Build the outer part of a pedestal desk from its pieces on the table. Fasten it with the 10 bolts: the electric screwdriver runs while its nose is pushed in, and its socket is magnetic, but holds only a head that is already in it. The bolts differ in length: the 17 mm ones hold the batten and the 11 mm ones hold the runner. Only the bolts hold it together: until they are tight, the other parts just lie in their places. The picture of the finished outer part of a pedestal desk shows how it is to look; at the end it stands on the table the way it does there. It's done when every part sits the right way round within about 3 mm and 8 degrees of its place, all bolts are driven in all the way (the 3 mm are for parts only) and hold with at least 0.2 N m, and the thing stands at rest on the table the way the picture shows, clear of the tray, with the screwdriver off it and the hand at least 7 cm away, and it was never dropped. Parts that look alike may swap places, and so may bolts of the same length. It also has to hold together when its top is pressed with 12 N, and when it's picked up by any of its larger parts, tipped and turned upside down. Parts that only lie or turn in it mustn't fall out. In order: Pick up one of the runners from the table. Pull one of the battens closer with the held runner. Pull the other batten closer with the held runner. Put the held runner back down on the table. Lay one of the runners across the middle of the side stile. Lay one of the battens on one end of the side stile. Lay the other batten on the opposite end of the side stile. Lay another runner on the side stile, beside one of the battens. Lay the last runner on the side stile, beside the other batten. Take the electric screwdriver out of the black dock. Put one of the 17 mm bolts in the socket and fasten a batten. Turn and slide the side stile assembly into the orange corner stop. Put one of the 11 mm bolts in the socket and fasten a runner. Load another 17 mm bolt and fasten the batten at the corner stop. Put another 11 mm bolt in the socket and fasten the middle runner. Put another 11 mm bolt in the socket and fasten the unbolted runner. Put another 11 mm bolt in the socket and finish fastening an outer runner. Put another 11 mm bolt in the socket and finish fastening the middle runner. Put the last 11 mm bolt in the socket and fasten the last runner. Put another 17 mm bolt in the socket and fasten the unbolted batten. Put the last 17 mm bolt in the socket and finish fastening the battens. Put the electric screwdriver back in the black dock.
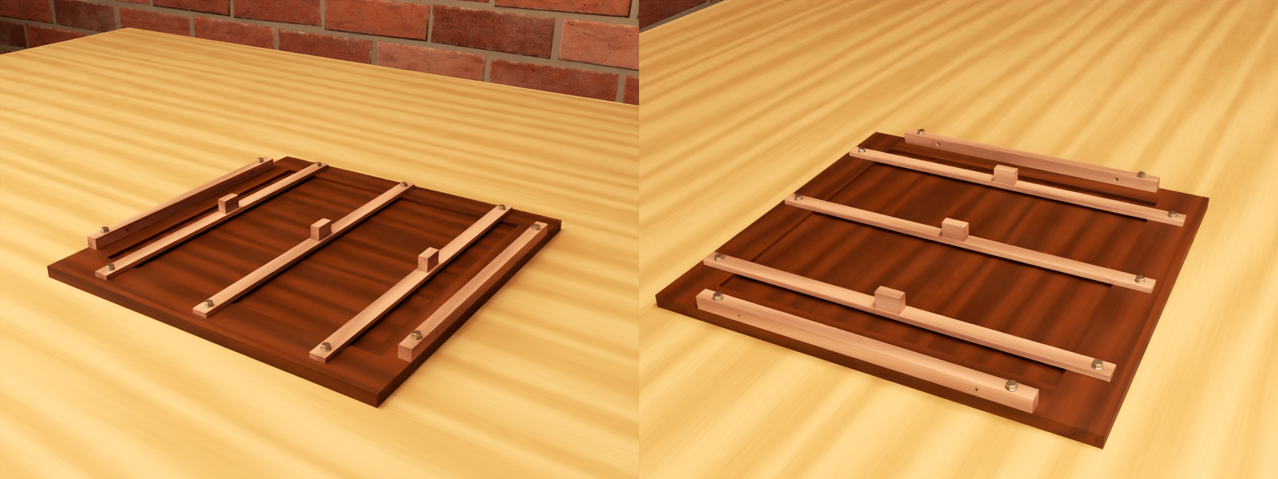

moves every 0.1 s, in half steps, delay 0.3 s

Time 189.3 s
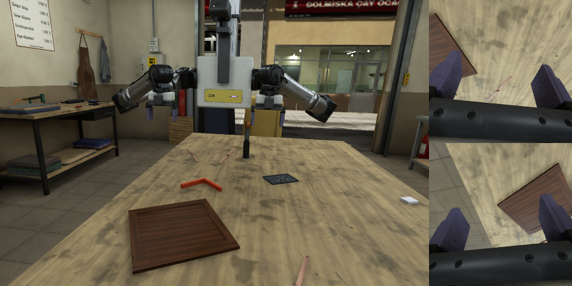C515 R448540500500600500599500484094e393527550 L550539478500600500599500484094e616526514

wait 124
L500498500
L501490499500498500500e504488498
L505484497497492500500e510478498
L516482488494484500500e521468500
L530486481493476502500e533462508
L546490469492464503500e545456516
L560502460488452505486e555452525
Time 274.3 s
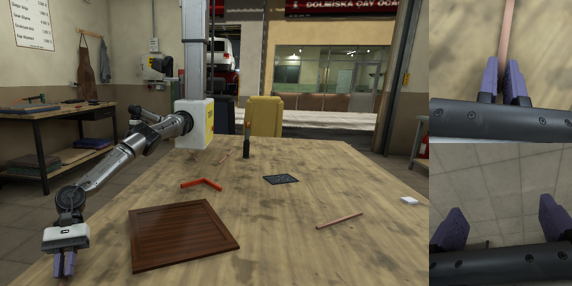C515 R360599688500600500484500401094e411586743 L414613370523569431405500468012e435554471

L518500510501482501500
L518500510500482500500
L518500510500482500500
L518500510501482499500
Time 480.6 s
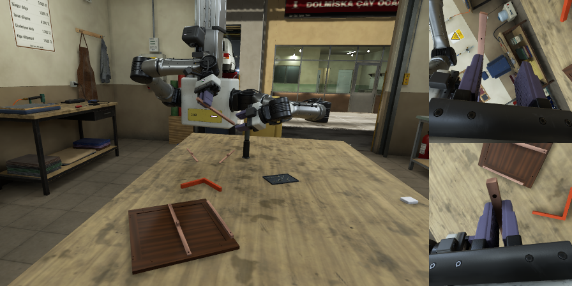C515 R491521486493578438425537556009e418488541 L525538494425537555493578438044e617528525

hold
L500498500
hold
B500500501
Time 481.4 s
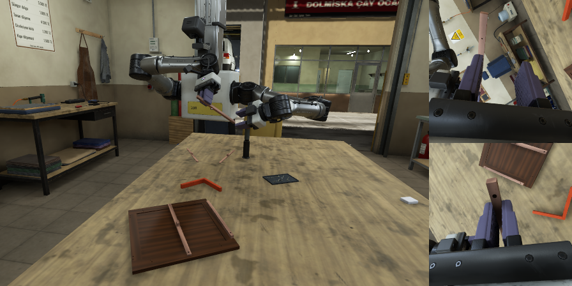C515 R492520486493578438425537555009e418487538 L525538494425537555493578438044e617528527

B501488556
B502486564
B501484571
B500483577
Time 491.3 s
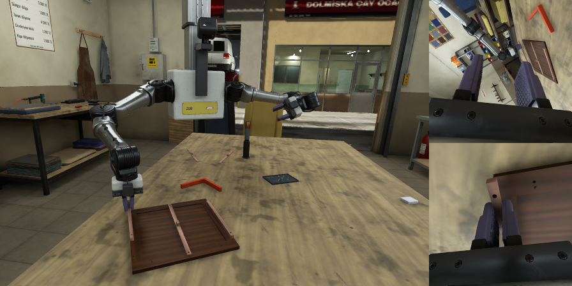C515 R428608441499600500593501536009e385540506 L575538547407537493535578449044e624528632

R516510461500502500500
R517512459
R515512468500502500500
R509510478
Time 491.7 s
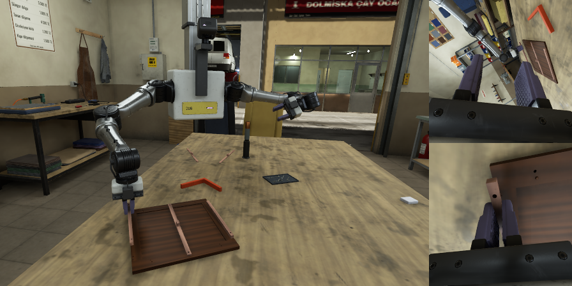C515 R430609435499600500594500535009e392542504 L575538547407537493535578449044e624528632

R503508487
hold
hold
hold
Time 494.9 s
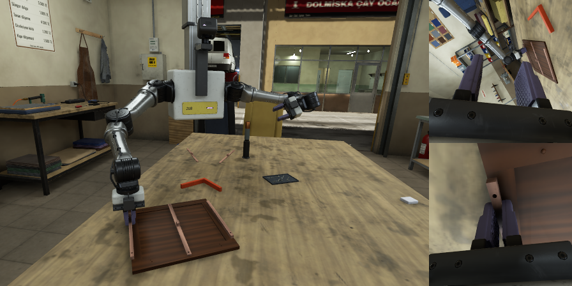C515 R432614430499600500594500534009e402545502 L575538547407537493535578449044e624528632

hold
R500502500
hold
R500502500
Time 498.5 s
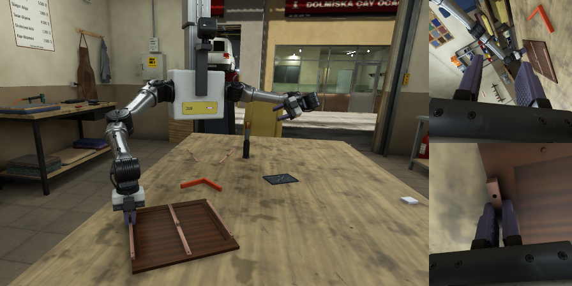C515 R433614430500600500594500535009e403545502 L575538547407537493535578449044e624528632

hold
hold
hold
hold
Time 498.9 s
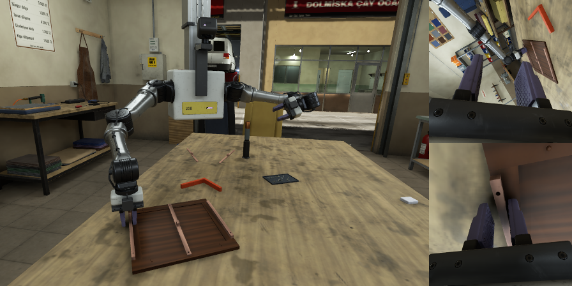C515 R432614429500600500594500535022e403545502 L575538547407537493535578449044e624528632

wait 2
R503506503
R503500503
R503490505
R498476511
R488464519
R481466534
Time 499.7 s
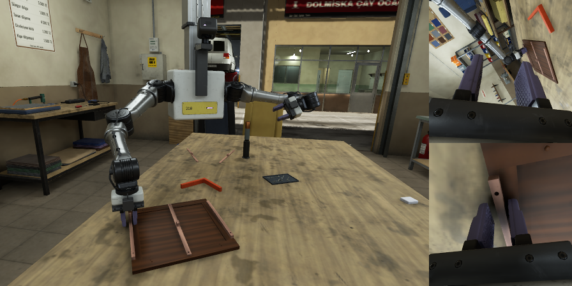C515 R433614430500600500594500535023e402545502 L575538547407537493535578449044e624528632

R480474547
R484486548
R491492535
R495498517
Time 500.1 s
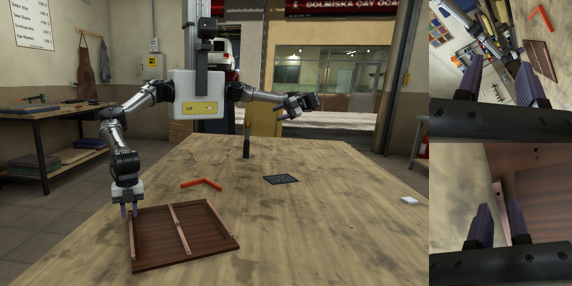C515 R430608435500600499594500535023e390542505 L575538547407537493535578449044e624528632

hold
hold
hold
hold
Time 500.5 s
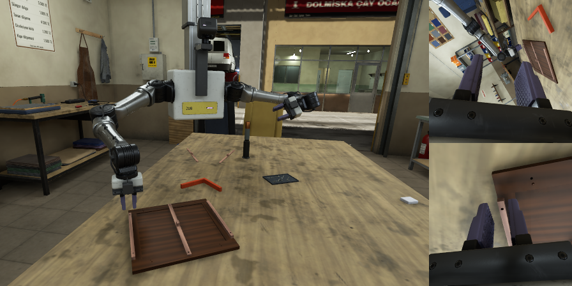C515 R428606441500600500594500535023e384541507 L575538547407537493535578449044e624528632

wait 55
R500498500500500500507
R500494500
R500488500500500500514
R500484500
R500480500500500500513
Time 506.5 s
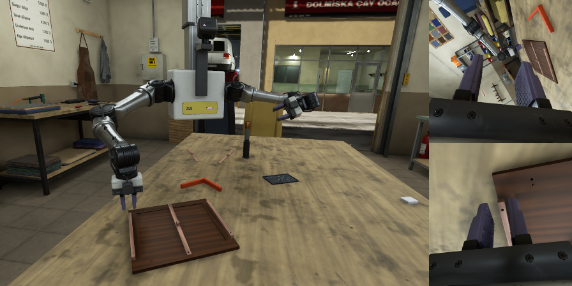C515 R428606441500600500594500535023e384541507 L575538547407537493535578449044e624528632

R500476500
R499476499
R499480499
R500486500
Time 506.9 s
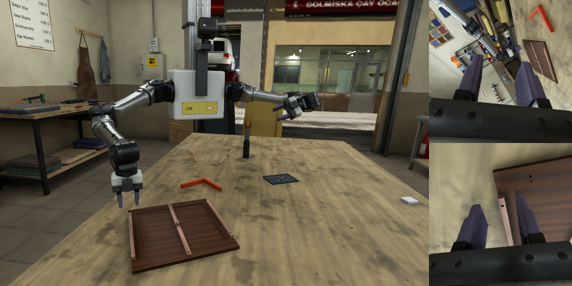C515 R428603441500600500594500535043e383539507 L575538547407537493535578449044e624528632

R501492501
R500498500500500500504
R500500500
hold
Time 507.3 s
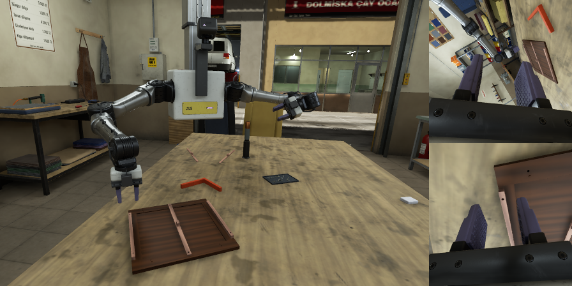C515 R428599441500600500594500535043e383538507 L575538547407537493535578449044e624528632

R500500500500500500497
hold
hold
hold
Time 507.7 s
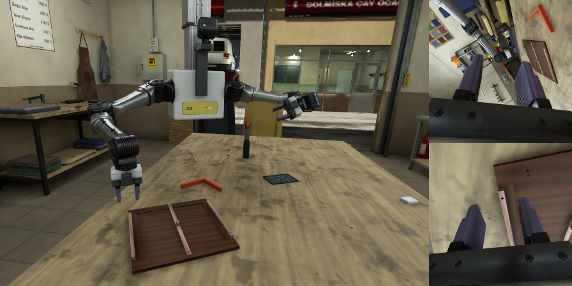C515 R428599441500600500594500535047e383538507 L575538547407537493535578449044e624528632

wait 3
B500499503
B498496514
B495492529
B492487544
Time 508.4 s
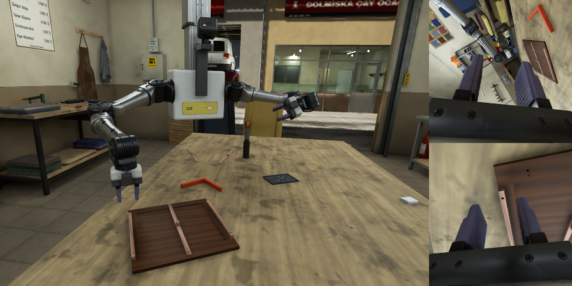C515 R428599441500600500594500535044e383538507 L575538547407537493535578449044e624528632

B490483556
B487481566
B484480573
B483480576
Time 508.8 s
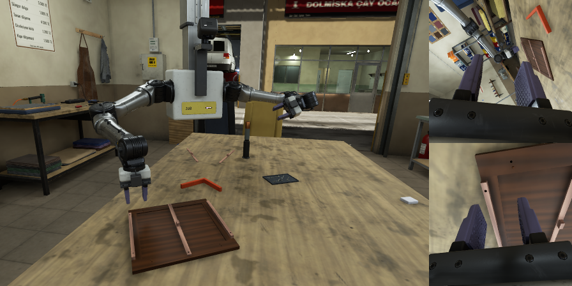C515 R441599438500600500590500543044e391538498 L577538558408537484540578452044e616528650

B482481576
B482483572
B483485564
B486489554
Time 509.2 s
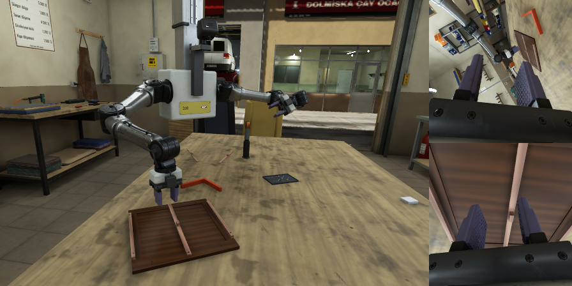C515 R469599438500600500579500561044e408538486 L578538584414537465549578462044e596528683

B489492542
B493495527
hold
hold
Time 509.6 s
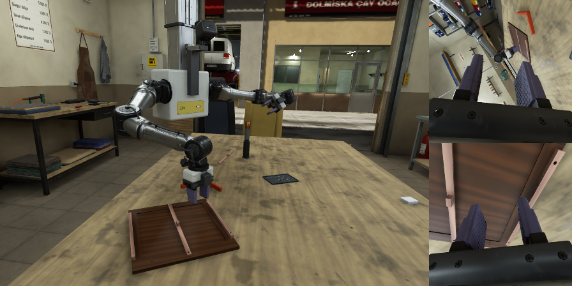C515 R492599444500600500567500574044e423538481 L574538607421537451555578471044e577528706

hold
hold
hold
hold
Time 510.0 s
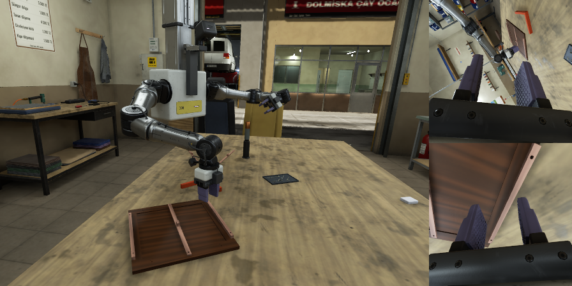C515 R497599446500600500565500576044e424538481 L573538611423537448556578472044e574528708

hold
hold
hold
hold
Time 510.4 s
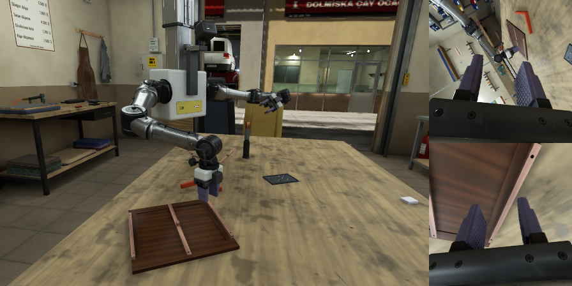C515 R497599446500600500565500576044e424538481 L573538611423537448556578472044e574528708

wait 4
R500500506500498500500
R501500517500494500500
R502502534500488500500
R506506551500482500500
R510506570500476500500
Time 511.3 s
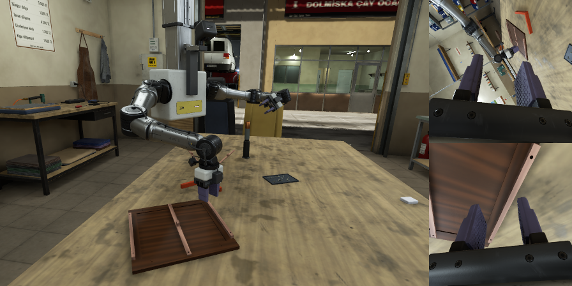C515 R497599447500600500564500577044e424538481 L573538611423537448556578472044e574528708

R514504587500470500500
R513504600500466500500
R512504604501464501500
R512504604501462501500e501502501
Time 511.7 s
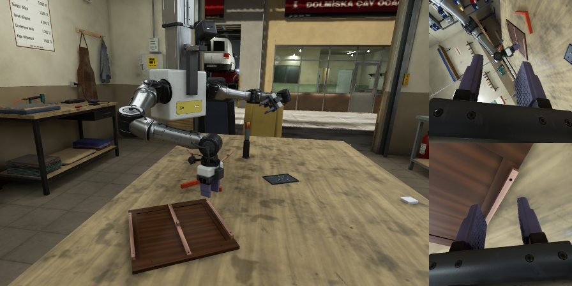C515 R499599461500600499550500587044e421539481 L573538611423537448556578472044e574528708

R512504601500462500500
R510502603500462500500
R508504606501462501500
R508504606501462501500
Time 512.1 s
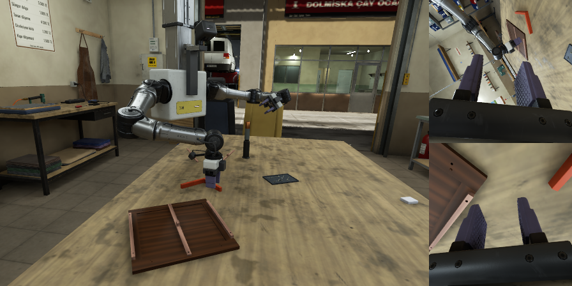C515 R501600482500600499526501597044e421540481 L573538611423537448556578472044e574528708

R509504604501464501500
R512506604500464500500
R513508605501464499500e546514509
R513508605500462500500
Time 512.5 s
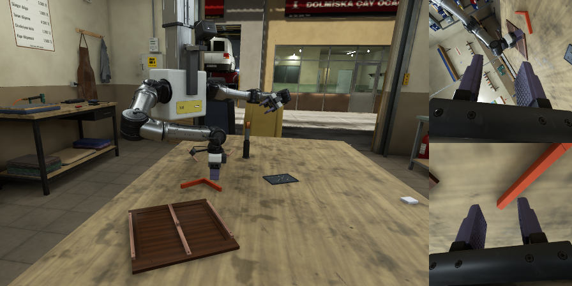C515 R503601503500600499499501600044e425543482 L573538611423537448556578472044e574528708

R512506604501462501500
R512506604501462501500
R510506603500464500500
R509504604500464500500
